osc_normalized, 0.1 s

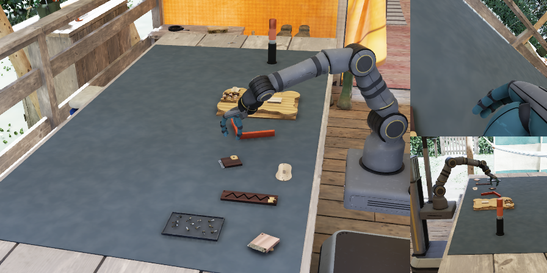R 545 170 61, 0 -1 -100, 89 -45 1, 39, tips 13 18 104, 17 66 106, 3 72 105. Base. Camera 204 1631 831, 25 -85 -46, -96 -27 -4

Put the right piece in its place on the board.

[-0.025, 0.046, -0.004, -0.010, 0.009, -0.112, -0.50, 0.000, 0.000, 0.000, 0.000, 0.000, 0.000, 0.000, 0.000, 0.000, 0.000, 0.000, 0.000]
